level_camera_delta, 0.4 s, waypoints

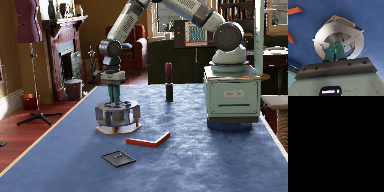R -145 391 1507, 2 100 3, -88 0 47, 11. Camera 528, -1 25 97, 100 5 0

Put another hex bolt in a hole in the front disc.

R500504501500500500489
